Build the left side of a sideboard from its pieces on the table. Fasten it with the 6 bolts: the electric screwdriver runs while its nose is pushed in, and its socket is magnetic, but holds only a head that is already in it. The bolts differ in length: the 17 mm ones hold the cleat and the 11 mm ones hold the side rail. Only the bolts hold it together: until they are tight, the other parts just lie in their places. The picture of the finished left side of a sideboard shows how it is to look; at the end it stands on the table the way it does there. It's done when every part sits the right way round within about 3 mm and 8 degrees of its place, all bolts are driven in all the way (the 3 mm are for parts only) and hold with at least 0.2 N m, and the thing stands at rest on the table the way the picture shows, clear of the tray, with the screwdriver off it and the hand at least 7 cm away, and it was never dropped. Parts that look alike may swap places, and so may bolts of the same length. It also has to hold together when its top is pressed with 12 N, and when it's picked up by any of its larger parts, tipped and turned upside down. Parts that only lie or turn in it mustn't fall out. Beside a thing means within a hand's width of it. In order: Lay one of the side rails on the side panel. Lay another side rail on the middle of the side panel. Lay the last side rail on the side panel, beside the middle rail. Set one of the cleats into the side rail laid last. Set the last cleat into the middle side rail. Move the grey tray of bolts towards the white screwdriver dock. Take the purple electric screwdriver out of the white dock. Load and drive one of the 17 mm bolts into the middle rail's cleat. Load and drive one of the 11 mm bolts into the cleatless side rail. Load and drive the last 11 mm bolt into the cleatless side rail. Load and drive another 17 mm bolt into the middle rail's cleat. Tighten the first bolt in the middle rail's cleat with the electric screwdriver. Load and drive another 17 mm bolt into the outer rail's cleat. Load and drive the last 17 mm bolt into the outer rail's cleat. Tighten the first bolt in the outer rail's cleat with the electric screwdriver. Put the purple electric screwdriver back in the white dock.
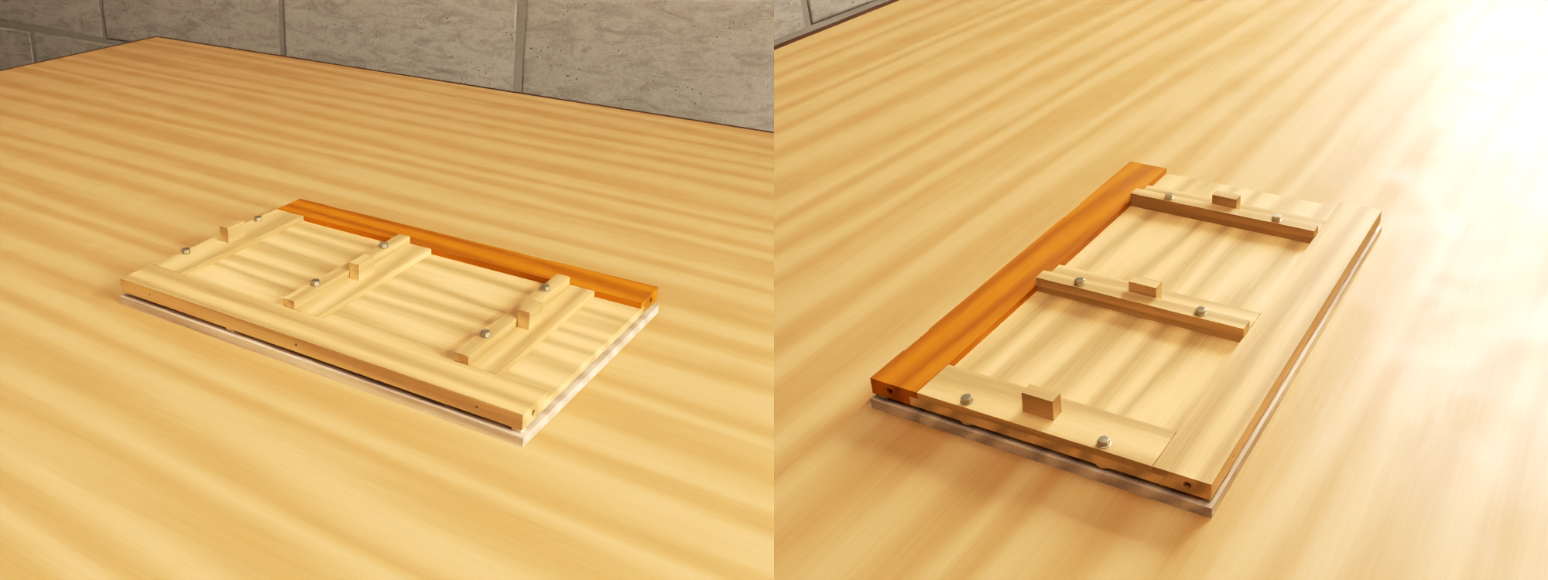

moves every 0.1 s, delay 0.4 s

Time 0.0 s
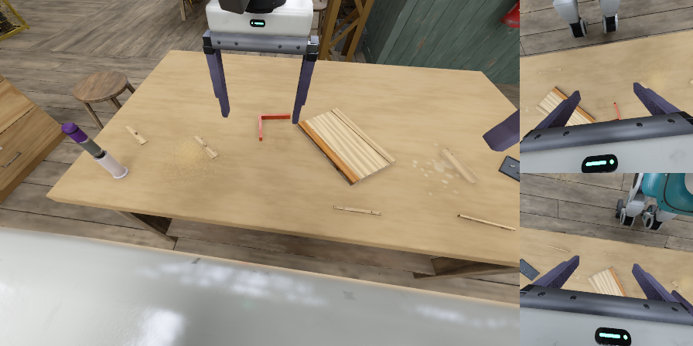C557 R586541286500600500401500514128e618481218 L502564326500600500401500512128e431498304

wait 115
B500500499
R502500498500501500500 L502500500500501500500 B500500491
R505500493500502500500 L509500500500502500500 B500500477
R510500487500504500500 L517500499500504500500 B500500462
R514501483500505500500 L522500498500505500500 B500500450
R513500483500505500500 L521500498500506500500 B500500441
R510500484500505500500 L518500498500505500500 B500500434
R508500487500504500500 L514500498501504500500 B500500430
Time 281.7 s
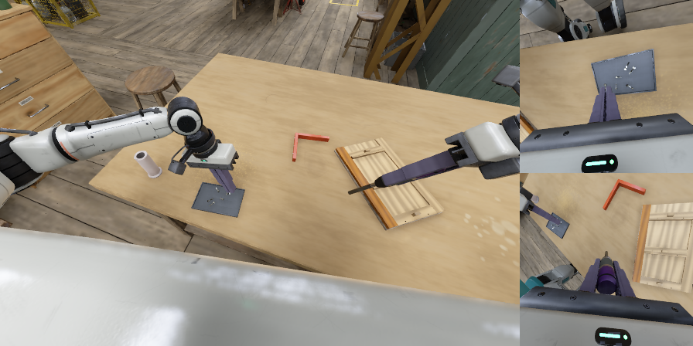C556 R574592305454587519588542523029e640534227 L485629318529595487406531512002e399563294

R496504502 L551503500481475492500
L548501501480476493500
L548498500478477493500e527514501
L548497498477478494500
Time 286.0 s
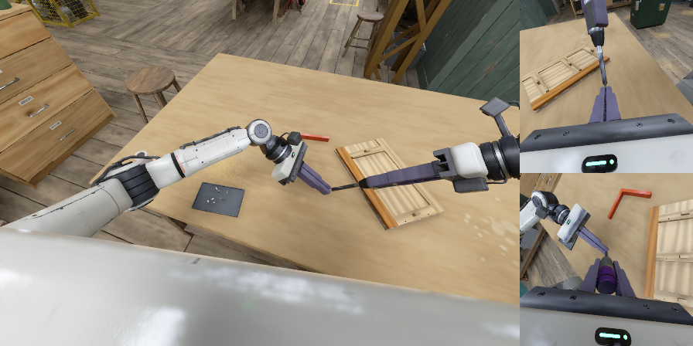C557 R571598307443579524582553520029e640536224 L552623315577555468462500407002e438583296

L501499499501500502500
L500498500503500506500
L499497500504500509500
R498500501499503502500 L499496499504500510500
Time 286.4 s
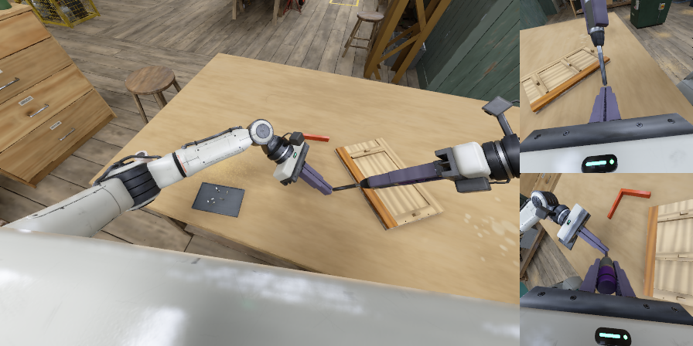C557 R571598307444579523583553520029e640535224 L553623315577555468462500407002e439583297

R498500500494509503500 L500496499504500508500
R498499500489516505500 L501497499502500505500e505488508
R498500501485522507500 L502497499501500502500
R498500501483525508500 L502498500500500500500
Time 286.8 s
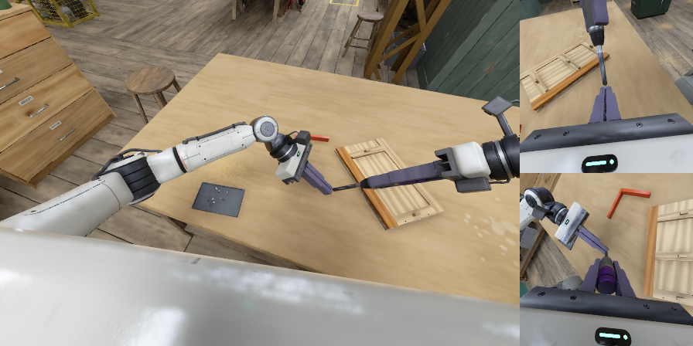C557 R571598307444579523583553519029e640536224 L553623315571565472463500407002e439578300

R498500501483525508500
R498500501483525508500
R498500501482525509500 L502497499
R498500501482526508500
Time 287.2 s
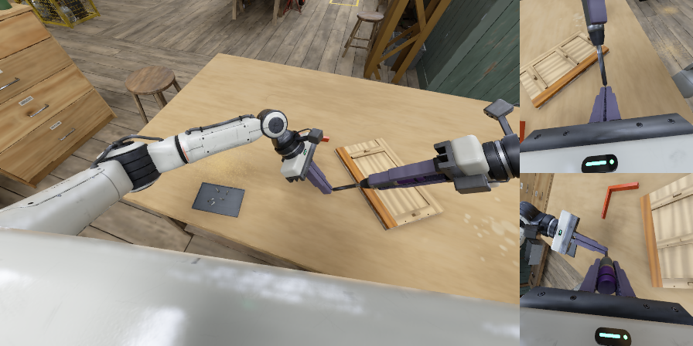C557 R571598307444579523579560486029e640535224 L553623315565571474463500407002e441575302

R499500501483526508500 L502497500
R499500501483525508500
R499500501482525508500 L502497498
R498501500484522507500 L502497498
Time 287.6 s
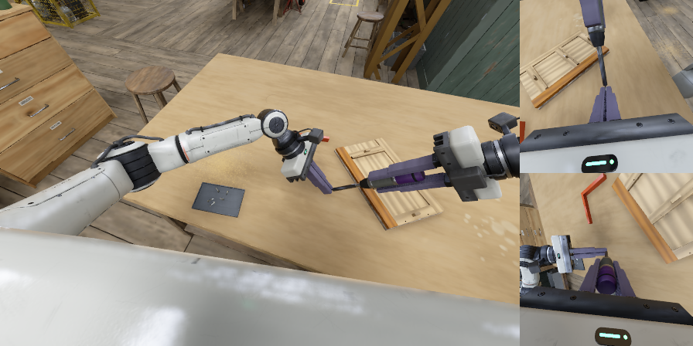C557 R570597307444579523558558443029e640536225 L553622315565571474463500407002e441575302

R498501500492513504500
hold
R499501501
hold
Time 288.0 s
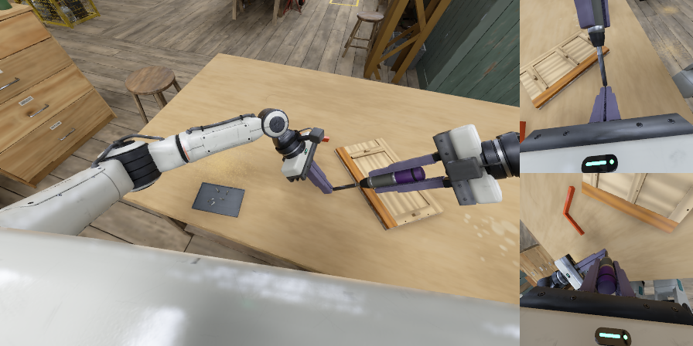C557 R570597307444579523525543413029e640536225 L553622315565571474463500407001e441575303

hold
hold
hold
hold
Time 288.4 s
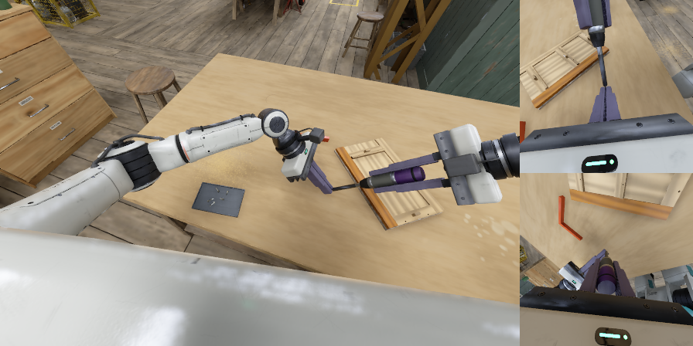C557 R570597308444579524518539410029e640536225 L553622315565571474463500407002e441575303

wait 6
R499501500501499500500
R499501500507491497500 L501498499501501501500
R499501499513482494500 L500499500502501504500
R499500499517478493500 L500499501502500506500
R500500499518476493500 L500499501502500505500
R500500499518474493500 L501499500
R499500499517474492500 L501500499499500497500
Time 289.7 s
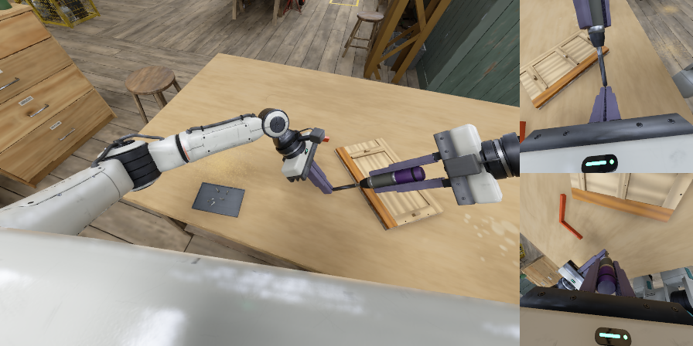C557 R570597307444580524527545415029e640536224 L553622315563573474462501407001e442573303

R499500499517475492500 L501501498497500492500
R499500500518475493500 L501500498495500489500
R500500500518475493500 L501499500496500491500
R500500500517476493500 L501498501498500495500
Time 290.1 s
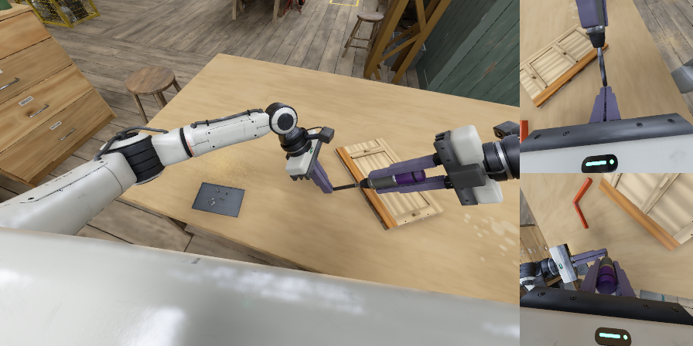C557 R571597307444579524560559446029e640536224 L553622315559577476462500408001e443572304

R500500500516477493500 L501498500500500500500
R500500500513481494500 L501499499501500504500
R500500500502496499500e500496502 L501499499502500504500
R499500500491512505500 L501498500501500502500
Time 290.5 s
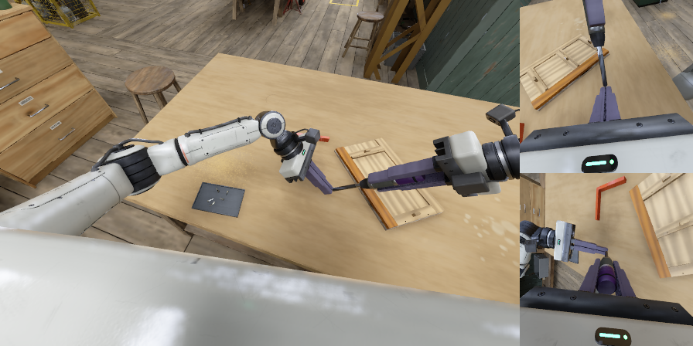C557 R571597307444579524580559490029e640536223 L553622315569567472462500408002e440577301

R498500500485521507500
R498501499483525508500 L501499499500500500500
R499500500482526508500
R499500500482524508500
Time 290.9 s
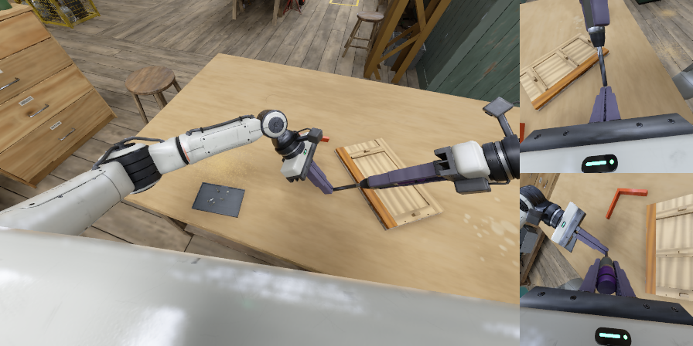C557 R571598307444579524583556508029e640536224 L553623315566571473462500407001e441576302

R499500500489515505500
R499500500496506502500
hold
hold
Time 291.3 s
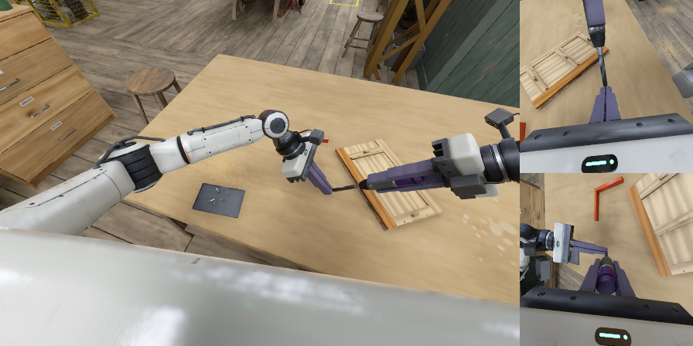C556 R571598307444579524571561464029e640536224 L553623315565571474462500407001e441576302

hold
hold
hold
hold
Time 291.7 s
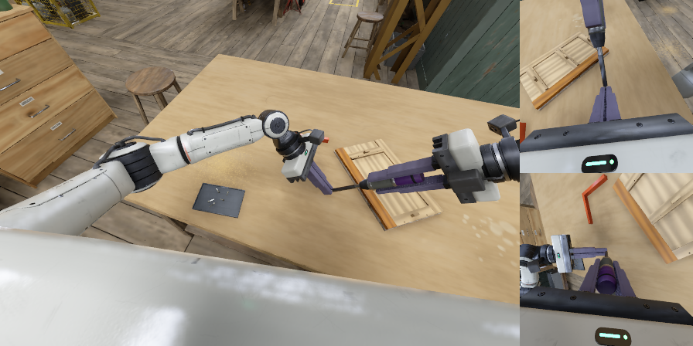C557 R571598307444579524565560454029e640536224 L553623315565571474462500407002e441576302

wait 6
L500499500
L499500500
L499502500500500499514
hold
hold
hold
hold
hold
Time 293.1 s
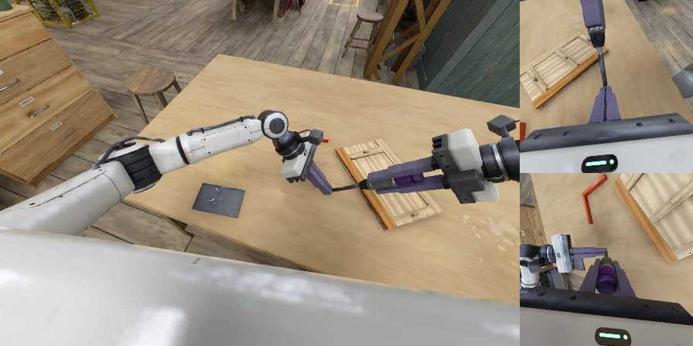C557 R570599307444579524565560454029e640536224 L553623315566571473462501408002e441576302

L499500500
L498499501
L498498501
L497496502
L497496502
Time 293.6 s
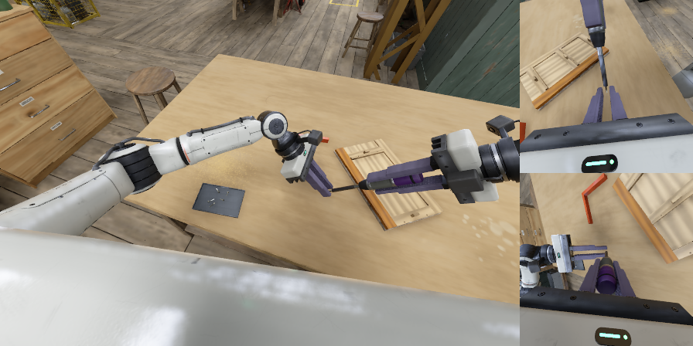C557 R570599307444579524565560454029e640536224 L553623315566570474462501407016e441576302

L497497502
L497498501
hold
hold
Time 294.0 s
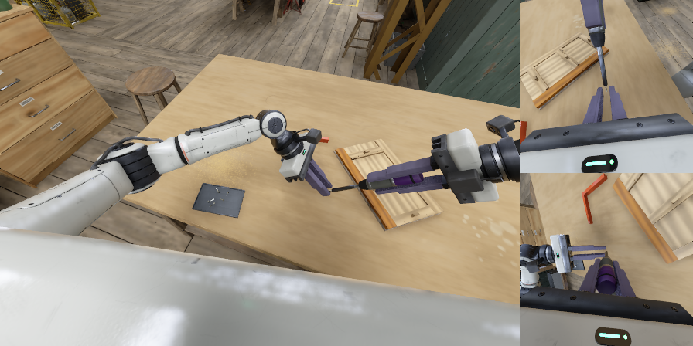C557 R570599307444579524565560454029e640536224 L552622315566570474462501407016e440575302

hold
hold
hold
hold
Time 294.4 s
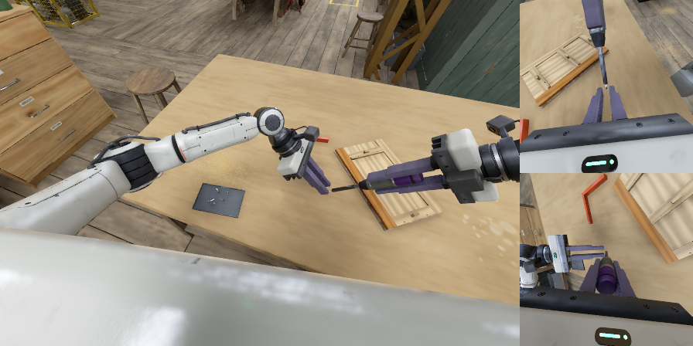C557 R570598307444579524565560454029e640536224 L551622316566571474462501407016e439575302

hold
hold
hold
hold
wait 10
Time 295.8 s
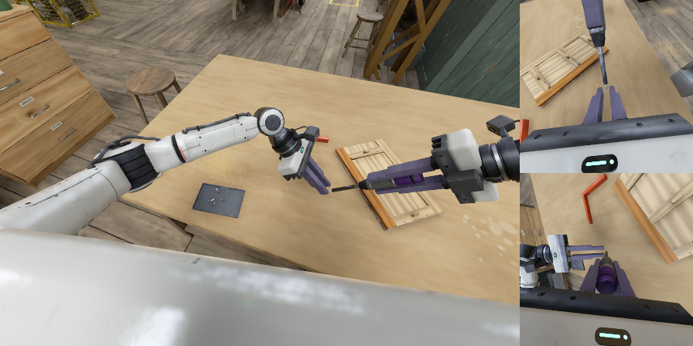C557 R570598307444579524565560454029e640536224 L551622316566571473462501407016e439575302

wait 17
R502496499 L496496501500500501500
R504491499 L491491503500500501493
R509487501498502499500 L481491503501500504500
R516485505495504497500 L470496503503499508500
R522487509493506494500 L461501501504499510500
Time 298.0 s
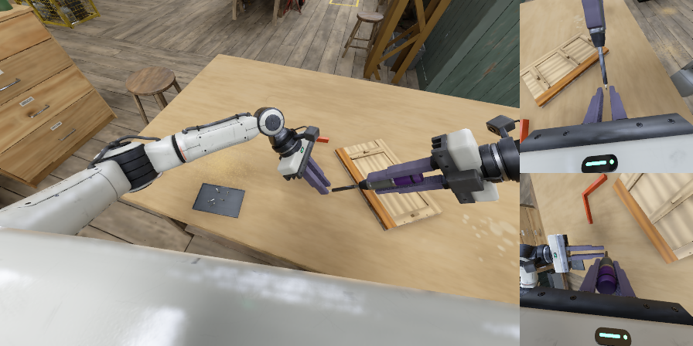C557 R570598307444579524565560454029e640536223 L551621316566571473462500407016e439575302

R527492511491508492500 L455504499504500512500
R529495513491509492500 L453506498504500513500
R529497513491510492500 L453508498505500513500e473486500
R528498513491510491500 L452508498505500513500
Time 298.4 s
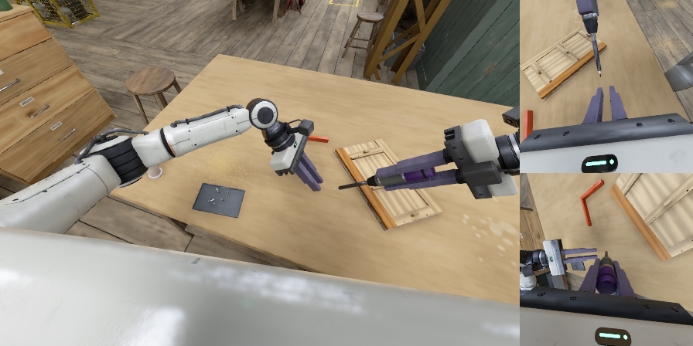C557 R576593308448582522565555448029e640535225 L540619317560577477463500407008e430571304

R528498513492510490500 L452506498504500513500
R528498513492510490500 L453506499504500512500
R528498512493511490500 L454507501504499512500
R528500513493511490500 L454507501504499513500
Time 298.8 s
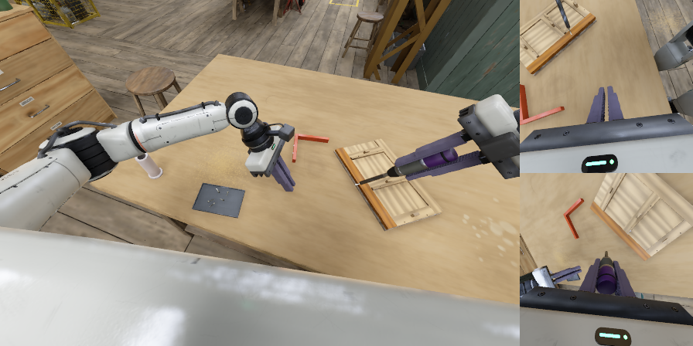C557 R589591314462591516562538432029e639535234 L520621316544588483464501407008e418565303

R527501514493510490500e493493521 L455507499505500513500e482488495
R526500513494510491500 L455508498505500512500
R525500511496510491500 L455508499504499512500
R520504509496508491500 L460506500504499511500
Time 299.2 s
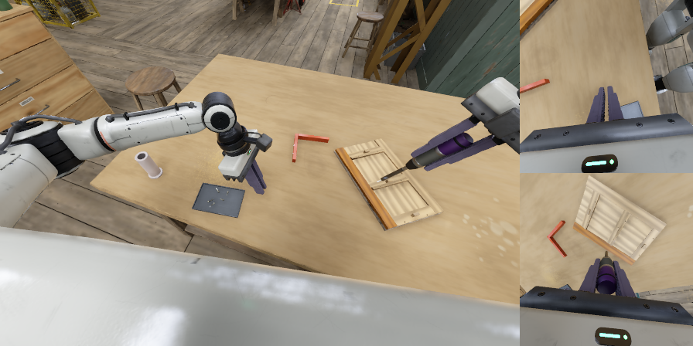C557 R601590320478597510555520419029e637533243 L499624316527596490465500406008e408561300

R513509508497507492500 L468505500503500509500
R506511506498505495500 L478507500502500507500
R502510503499503498500 L488508500502500504500
R500507501500501499500 L495507500501500502500
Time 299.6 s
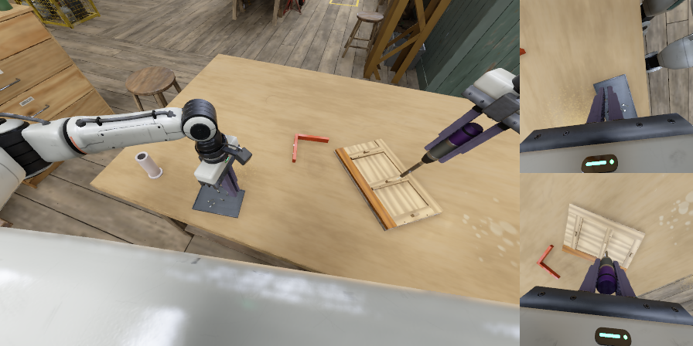C557 R612591325493600503543505410029e633531252 L479628315509600497466501406008e400558297

hold
hold
hold
hold
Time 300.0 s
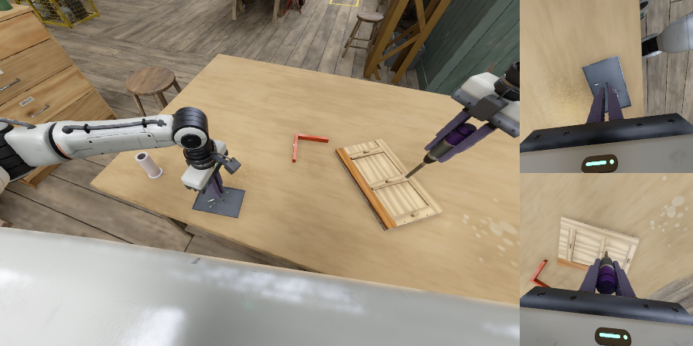C557 R615596327500600500537500407029e632532255 L471631315501600501466501406008e398558295

hold
hold
hold
hold
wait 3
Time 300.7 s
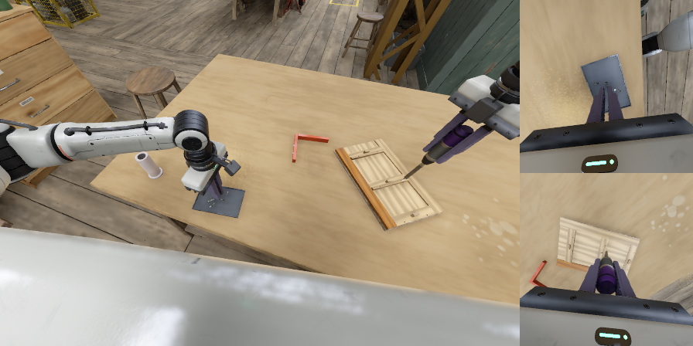C557 R615596327500600500537500407029e632532255 L471631315500600501466501406008e398558295

hold
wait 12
R502501501
R504503503499500500500
R506505505
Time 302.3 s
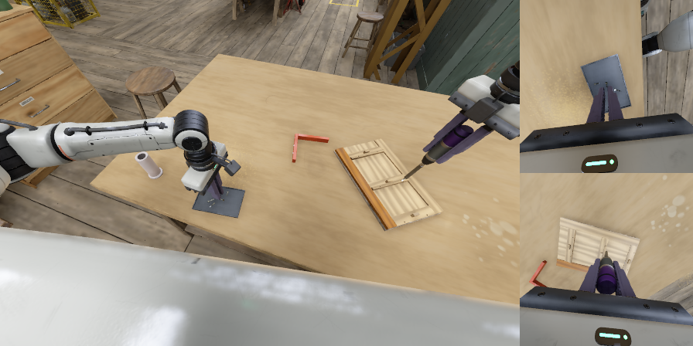C557 R615596327500600500537500407029e632532255 L471631315500600501466501406008e398558295

R506505506
R505505505
R503504503
R502503502
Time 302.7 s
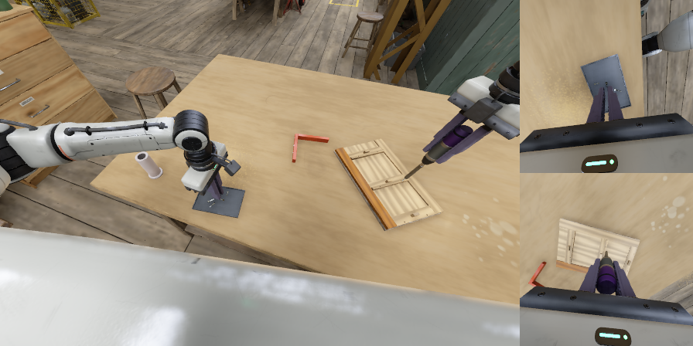C557 R616598329500600499537499407029e631533256 L471631315500600501466501406008e398558295

R501502501
R500502500
hold
R500501500
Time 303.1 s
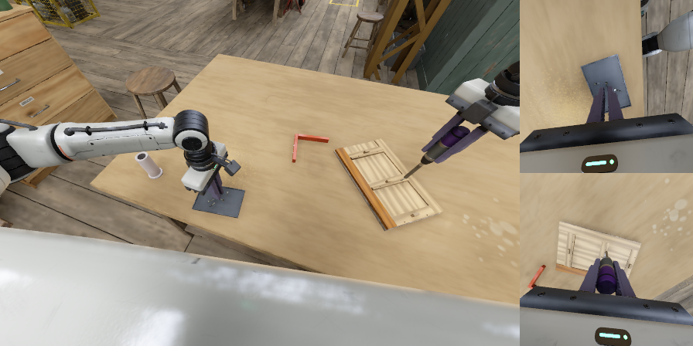C557 R618600330500600499537499407029e631533257 L471631315500600501466501406008e398558295

hold
R500501500
hold
hold
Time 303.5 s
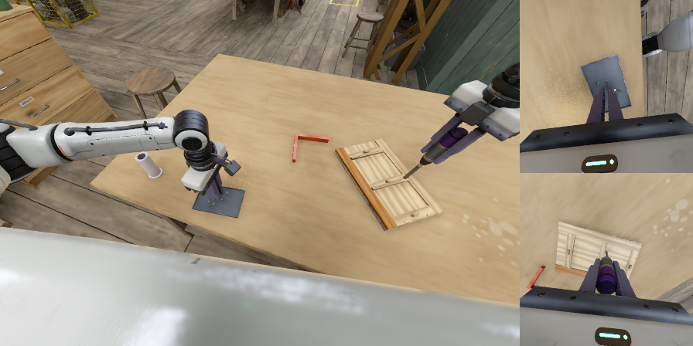C557 R618601331500600499537499407029e631534257 L471631315500600501466501406008e398558295

hold
hold
hold
hold
hold
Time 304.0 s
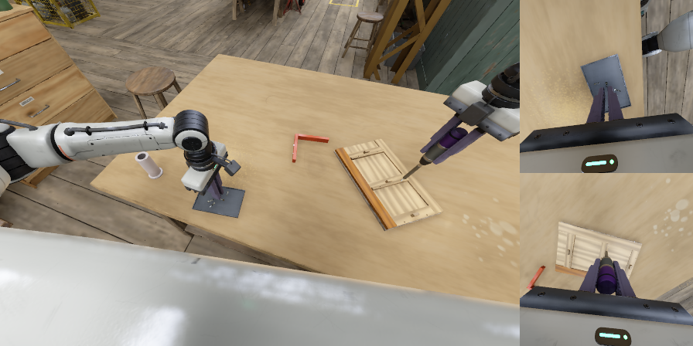C556 R618601331500600499537499407029e631534257 L471631315500600501466501406008e398558295

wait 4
Re499522500
Le500497501
Re500507500
Le501496500
Re500503500
Le501497500
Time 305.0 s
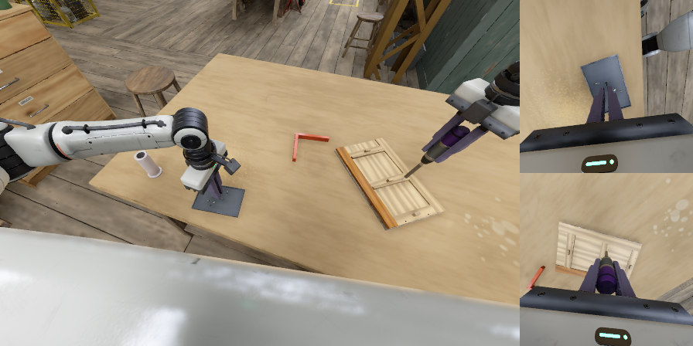C557 R618600330500600499537499407029e631537257 L471630315500600501466501406008e398557296

Re500503500
hold
hold
hold
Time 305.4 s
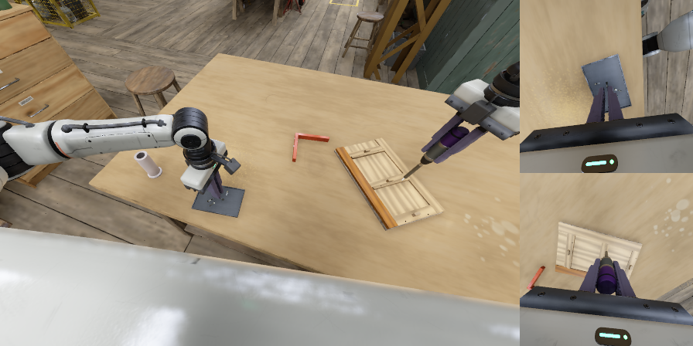C557 R618600330500600499537499407029e631537257 L471630315500600501466501406008e398557296

hold
hold
hold
hold
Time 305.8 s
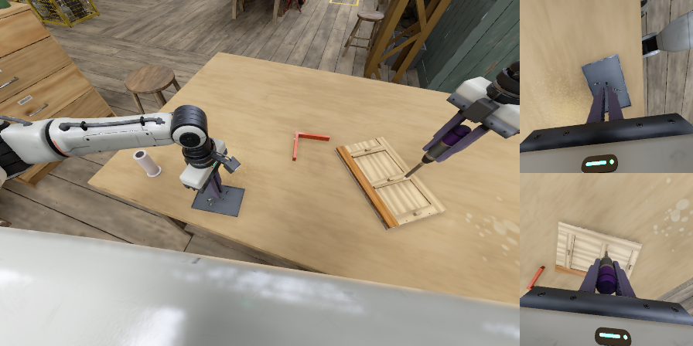C557 R618599331500600499537499407029e631537257 L471629315500600501466501406008e398556296

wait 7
R499499500
hold
R498500500
R498500501
R498500500
R499500499
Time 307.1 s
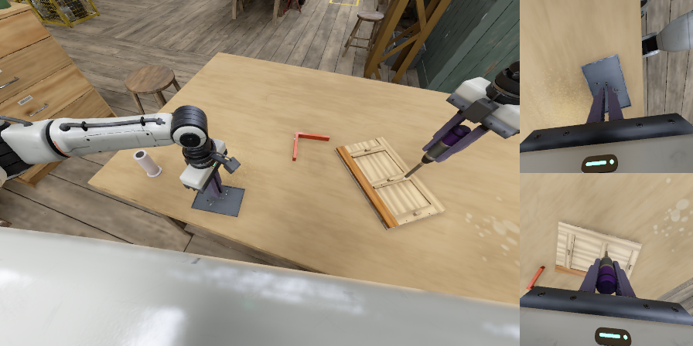C557 R618599331500600499537499407029e631537257 L471629315500600501466501406008e398556296

R500501498
R501501498
hold
R501499499
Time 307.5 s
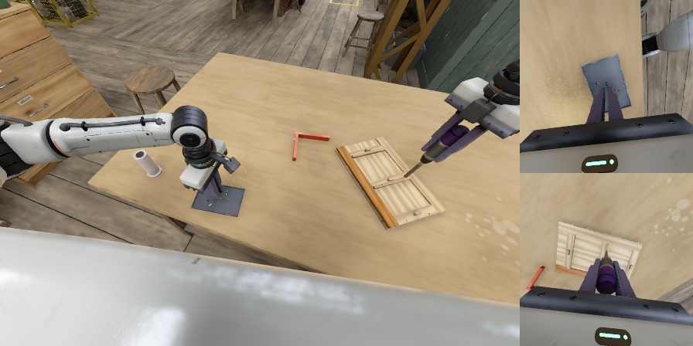C557 R617599331501600500537499407029e631537258 L471629315500600501466501406008e398556296

R502500500
R502500501
R500500502
R499500502
